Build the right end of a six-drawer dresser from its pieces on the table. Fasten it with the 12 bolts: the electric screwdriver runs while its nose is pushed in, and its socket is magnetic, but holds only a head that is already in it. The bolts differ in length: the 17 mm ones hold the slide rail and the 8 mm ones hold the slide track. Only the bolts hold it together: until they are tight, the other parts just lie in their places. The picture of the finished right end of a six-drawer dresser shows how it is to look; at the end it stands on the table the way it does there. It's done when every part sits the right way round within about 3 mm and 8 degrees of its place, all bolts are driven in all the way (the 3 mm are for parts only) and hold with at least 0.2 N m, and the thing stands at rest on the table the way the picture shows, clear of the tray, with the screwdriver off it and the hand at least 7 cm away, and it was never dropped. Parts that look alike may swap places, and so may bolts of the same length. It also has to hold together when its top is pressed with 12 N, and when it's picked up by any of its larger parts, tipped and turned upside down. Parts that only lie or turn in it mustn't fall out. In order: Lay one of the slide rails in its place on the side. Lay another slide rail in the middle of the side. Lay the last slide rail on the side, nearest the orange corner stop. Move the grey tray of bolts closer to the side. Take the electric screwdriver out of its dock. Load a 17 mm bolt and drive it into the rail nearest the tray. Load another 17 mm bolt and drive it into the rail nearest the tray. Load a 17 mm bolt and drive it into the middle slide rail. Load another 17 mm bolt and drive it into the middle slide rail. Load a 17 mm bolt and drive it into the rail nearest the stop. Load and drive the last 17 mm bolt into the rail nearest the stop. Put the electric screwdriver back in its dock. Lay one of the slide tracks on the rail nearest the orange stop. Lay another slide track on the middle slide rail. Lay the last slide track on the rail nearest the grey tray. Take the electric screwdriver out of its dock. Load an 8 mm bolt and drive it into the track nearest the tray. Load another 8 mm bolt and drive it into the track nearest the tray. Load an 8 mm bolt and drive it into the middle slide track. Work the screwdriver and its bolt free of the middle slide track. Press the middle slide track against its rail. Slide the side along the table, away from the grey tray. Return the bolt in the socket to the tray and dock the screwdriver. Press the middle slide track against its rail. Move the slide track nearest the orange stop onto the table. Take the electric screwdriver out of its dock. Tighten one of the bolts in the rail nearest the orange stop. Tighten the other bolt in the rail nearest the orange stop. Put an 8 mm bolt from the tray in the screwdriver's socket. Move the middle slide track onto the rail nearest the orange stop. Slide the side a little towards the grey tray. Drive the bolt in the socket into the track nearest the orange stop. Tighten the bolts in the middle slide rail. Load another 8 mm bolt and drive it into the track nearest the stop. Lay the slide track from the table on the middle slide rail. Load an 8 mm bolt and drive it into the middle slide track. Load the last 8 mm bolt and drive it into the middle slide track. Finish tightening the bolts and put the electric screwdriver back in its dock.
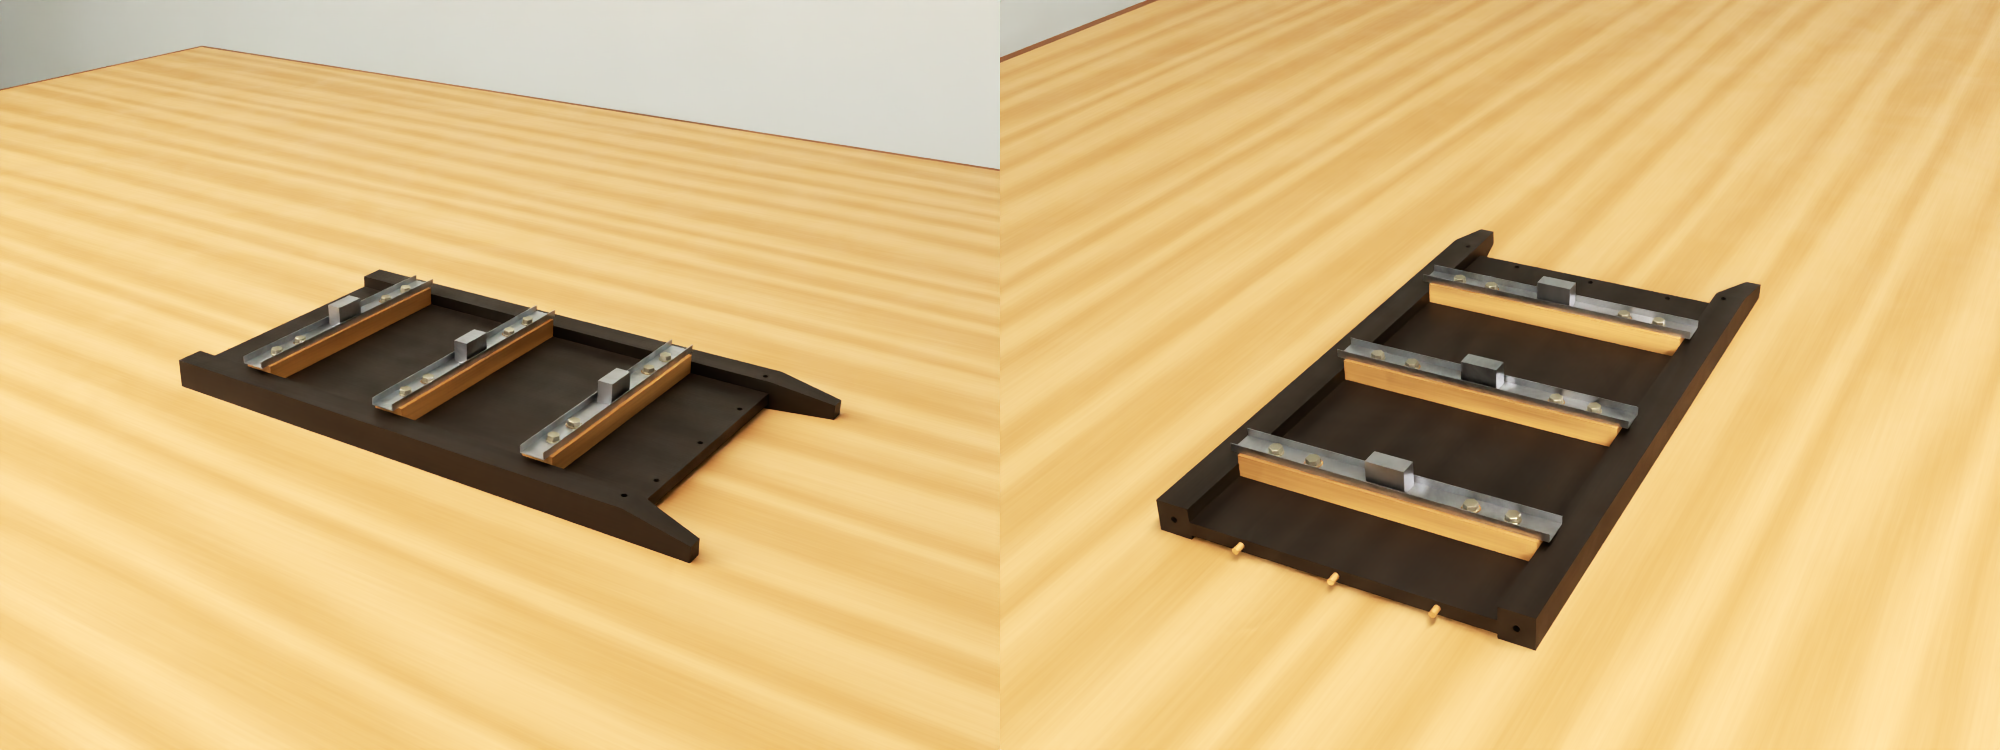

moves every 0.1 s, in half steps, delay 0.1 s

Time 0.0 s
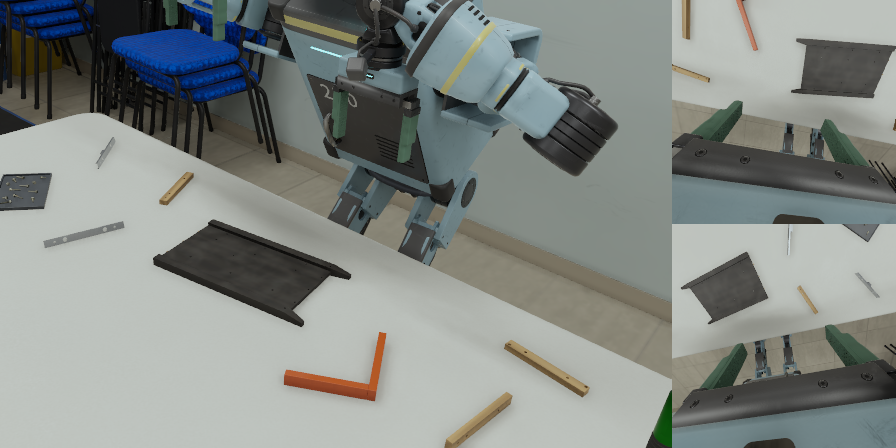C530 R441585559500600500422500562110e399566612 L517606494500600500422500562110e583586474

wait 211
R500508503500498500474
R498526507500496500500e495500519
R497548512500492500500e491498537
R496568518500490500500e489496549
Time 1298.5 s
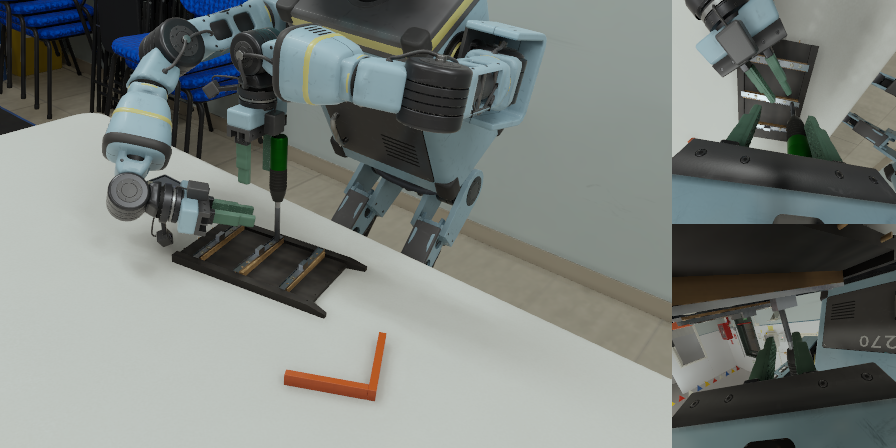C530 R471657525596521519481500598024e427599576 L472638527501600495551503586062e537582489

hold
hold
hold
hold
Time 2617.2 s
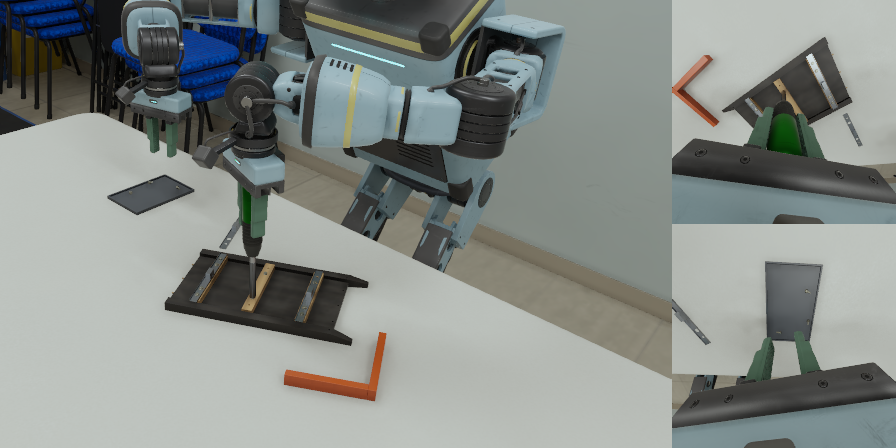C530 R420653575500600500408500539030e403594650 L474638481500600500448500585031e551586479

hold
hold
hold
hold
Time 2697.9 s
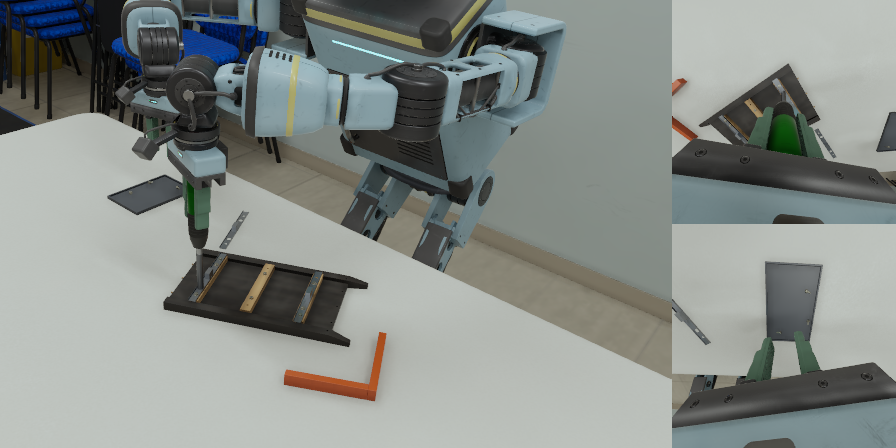C530 R420653575500600500408500539030e403592650 L453639486499600500447500585031e530586492

hold
hold
hold
hold
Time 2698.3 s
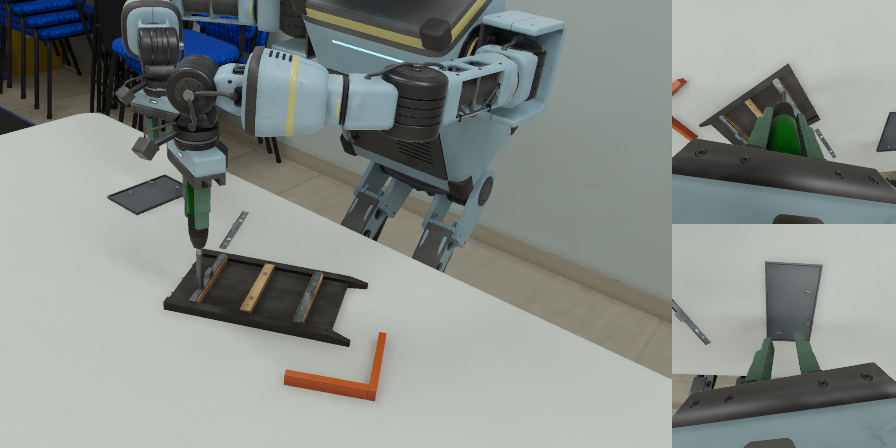C530 R420653575500600500408500539030e403592650 L453639486499600500447500585031e530586492

hold
hold
hold
hold
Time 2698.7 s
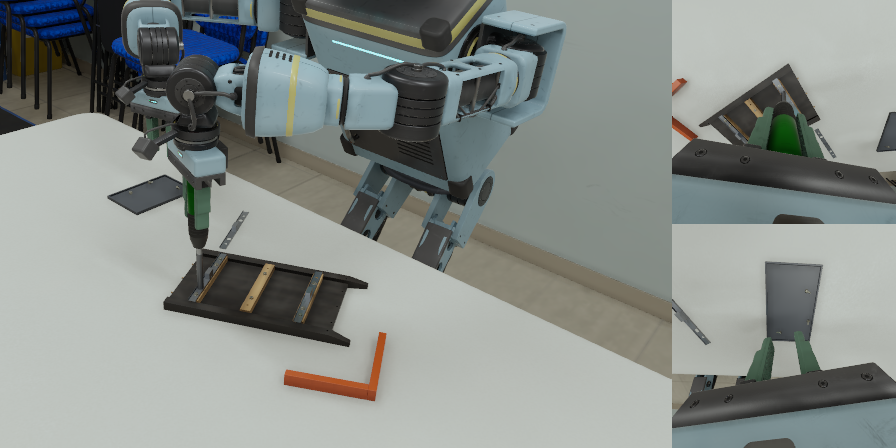C530 R420653575500600500408500539030e403592650 L453639486499600500447500585031e530586492

hold
hold
hold
hold
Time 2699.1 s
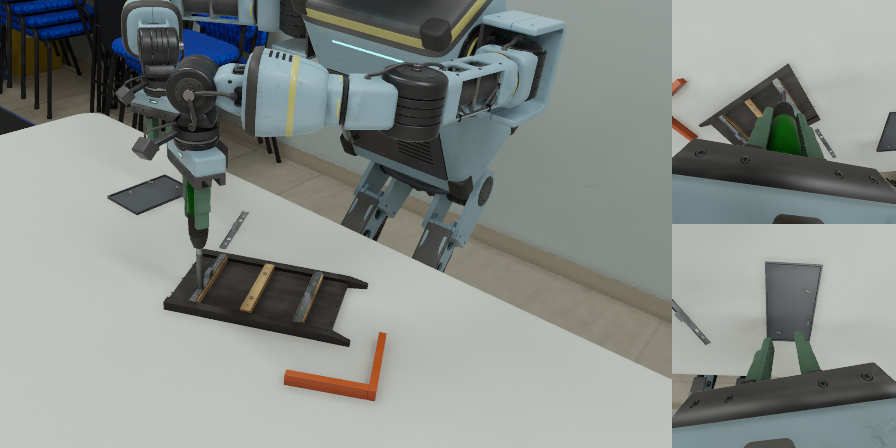C530 R420653575500600500408500539030e403592650 L453639486499600500447500585031e530586492

L500500500
hold
L502498506494500499500
L504498515487500503500
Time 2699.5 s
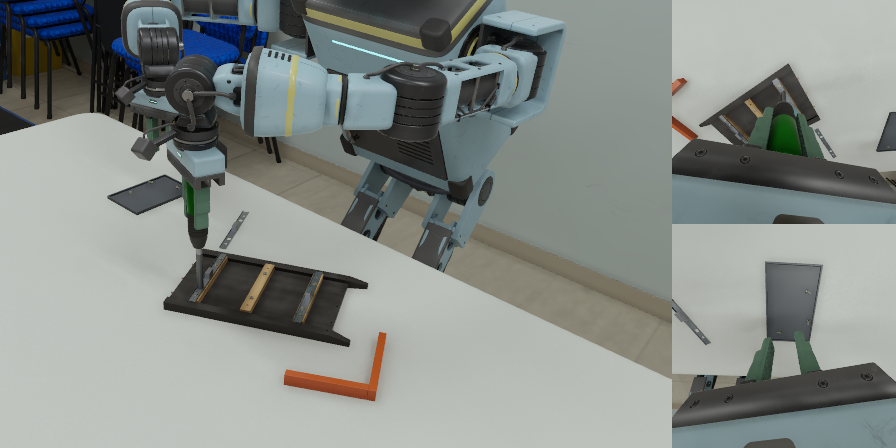C530 R420653575500600500408500539030e403592650 L453639486500600500447500585031e530586493

L507500525480500503500
L509500531472500504500
L508502537471500505500e508478497
L508504537471500505500
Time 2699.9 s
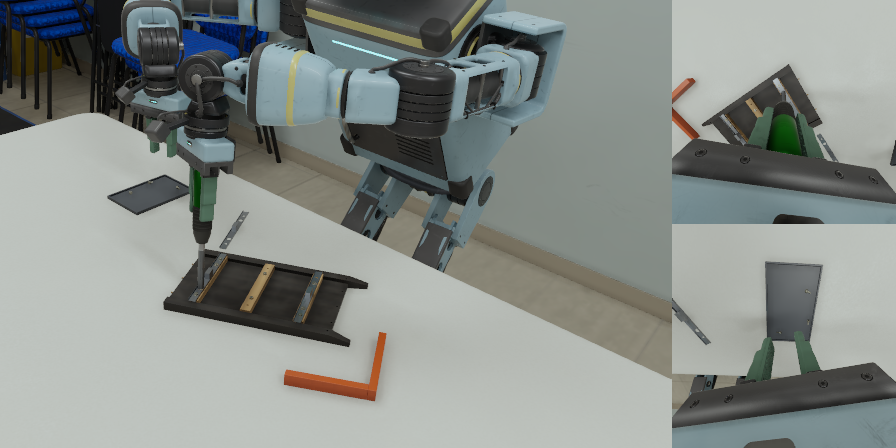C530 R420653575500600500408500539030e403592650 L454639492496598481447514584031e532584491

L508506537471500505500
L509508534471500505500
L507506528477500503500
L505502519486500501500
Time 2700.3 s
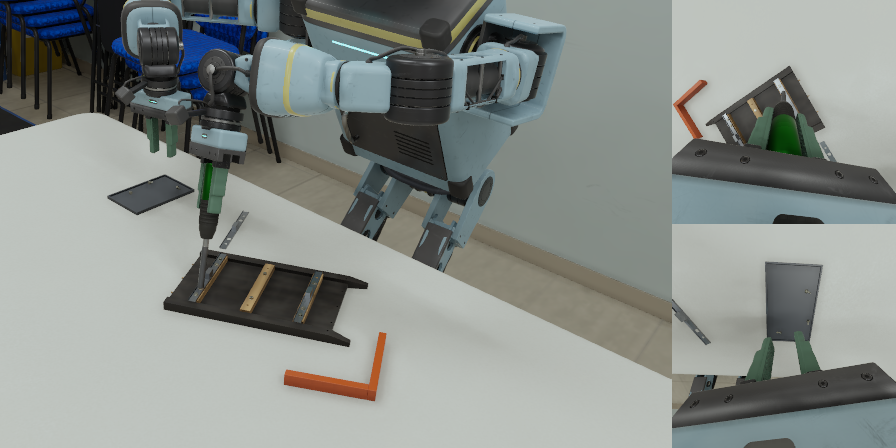C530 R420653575500600500408500539030e403593650 L455641499491591460446529579031e532581492

L503498510493500501500
L501494504496500501500
L500486500
L500478497502500499500
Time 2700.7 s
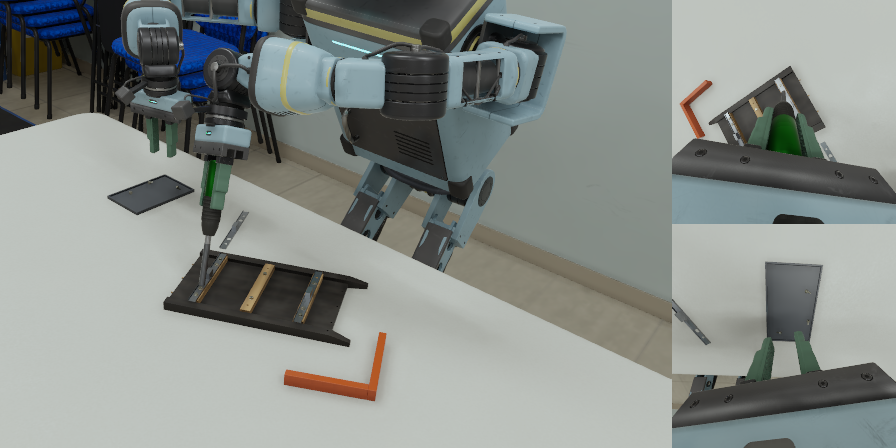C530 R420653575500600500408500539030e403593650 L456640501490589455446534577031e530580493

L507478489507500499500
L516484482513500497500e526490482
L532482473522500496500
L542476462531500494500
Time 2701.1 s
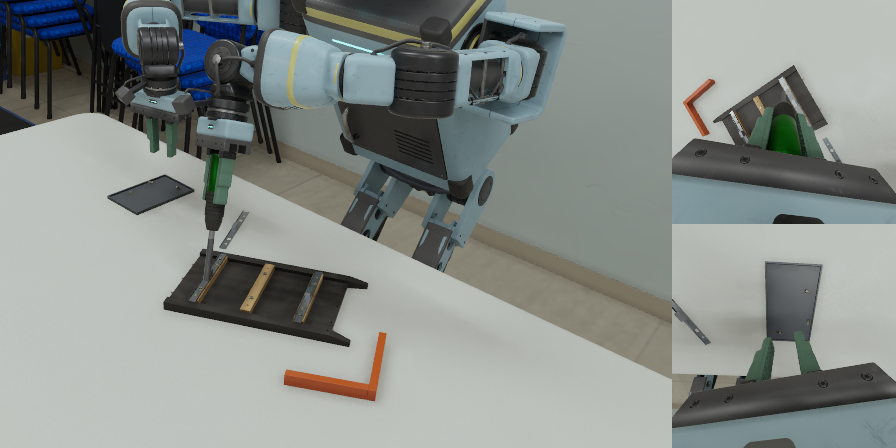C530 R420652575500600500408500539030e403592650 L458636498492592461447529580031e533578491

L551476455537500492500
L554472453539500492500
L551480458537500492500
L546488464531500491500
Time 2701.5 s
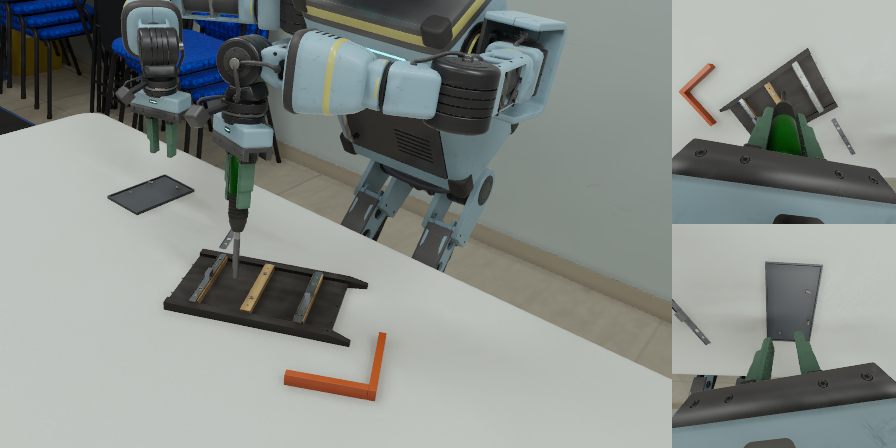C530 R420653575500600500408500539030e403592650 L469631488497599488448509585031e545579483

L530506477519500495500
L513522487509500498500e512510493
L500522497502500499500
hold
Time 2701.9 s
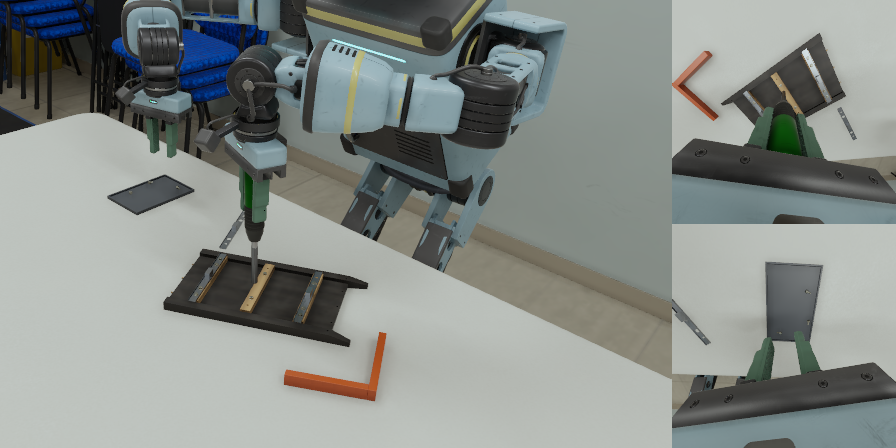C530 R421653575500600500408500539030e403592650 L475634484500600501448500585031e551582480

L498498501
hold
hold
hold
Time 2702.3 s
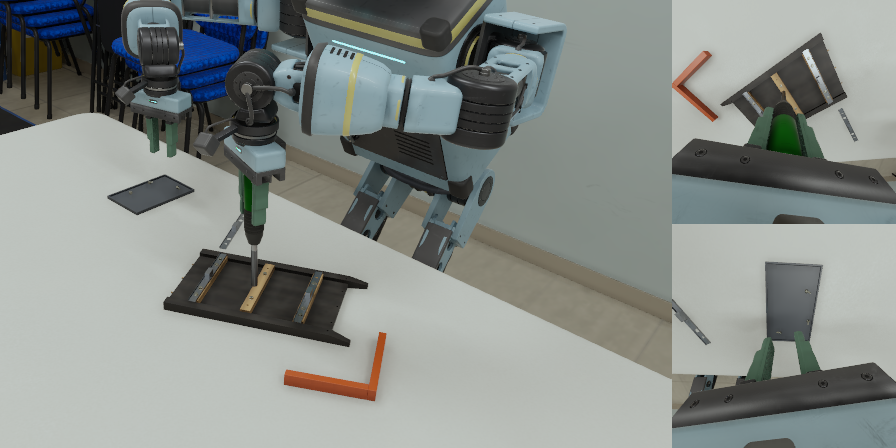C530 R420653575500600500408500539030e403592650 L474634484500600500448500585031e551582480

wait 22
L500504500
L499510498
L499516498
L500516500
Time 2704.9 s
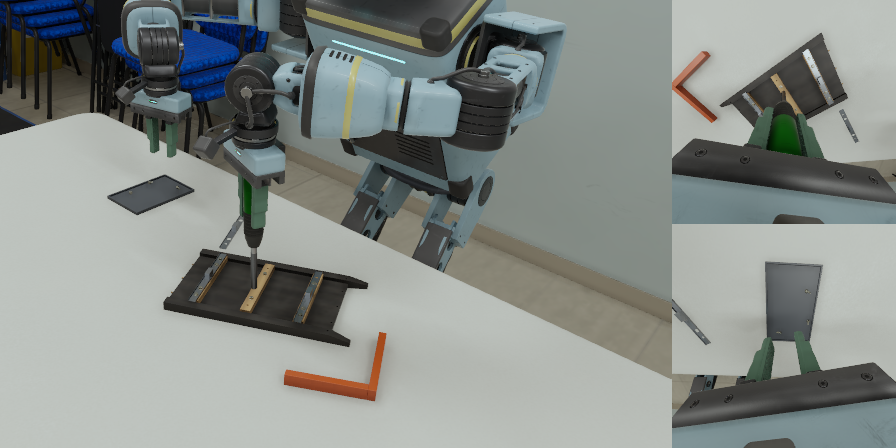C530 R420653575500600500408500539030e403592650 L474636484500600500448500585031e551583480

L501510502
hold
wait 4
L500500500
hold
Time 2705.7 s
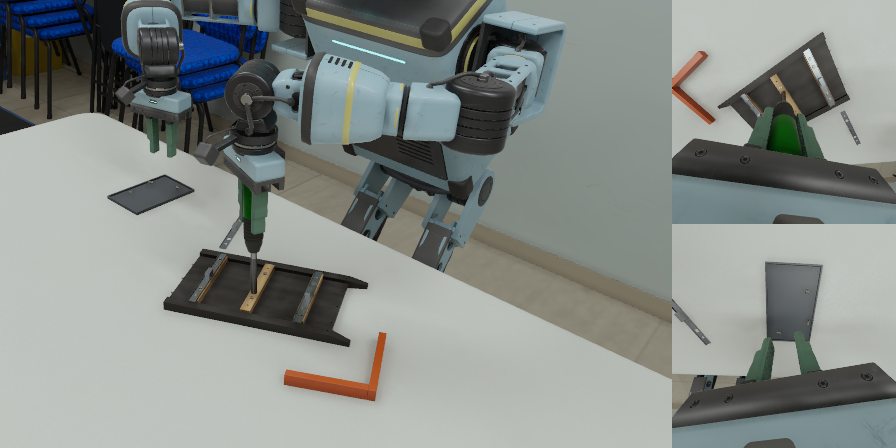C530 R420653575500600500408500539030e403592650 L474638484500600500448500585031e551584480

L500502500
L500504500
L500504500
L498504501
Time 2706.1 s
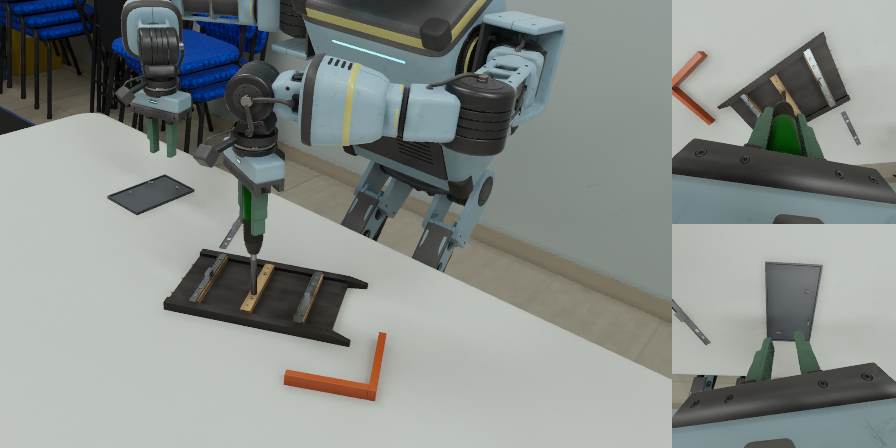C530 R420653575500600500408500539030e403592650 L474639484500600500448500585031e551585480

hold
L500504500
hold
hold
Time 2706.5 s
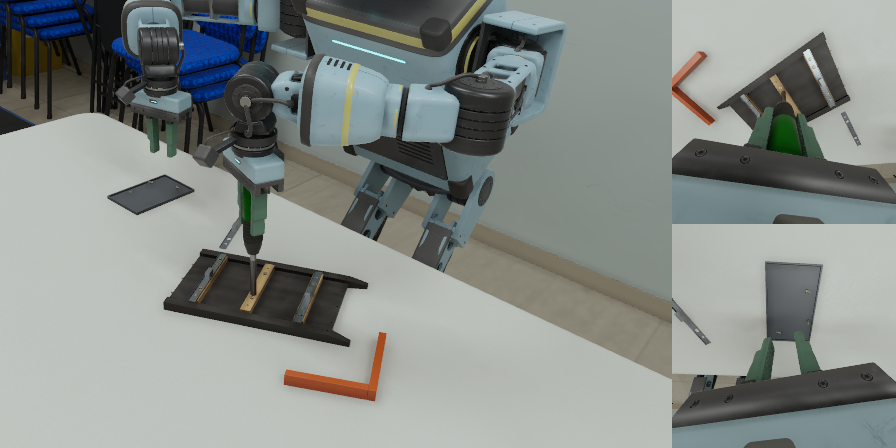C530 R420653575500600500408500539030e403592650 L474639484500600500448500585031e551585480

hold
hold
hold
hold
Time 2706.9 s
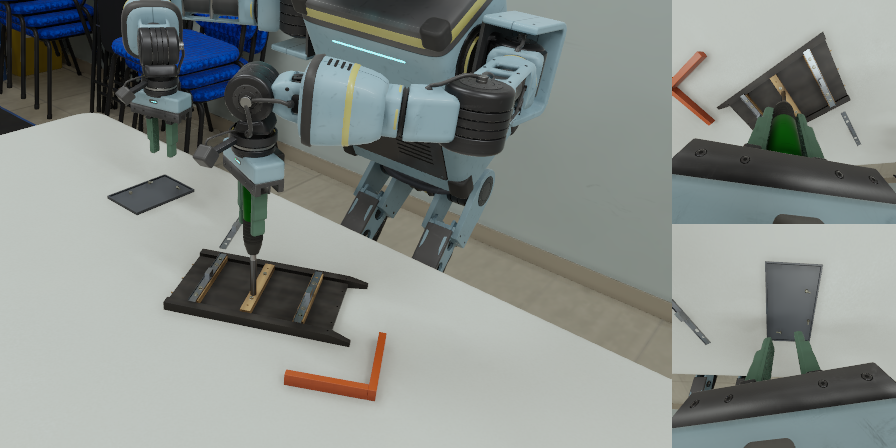C530 R420653575500600500408500539030e403592650 L474639484500600500448500585031e551585480

hold
hold
hold
hold
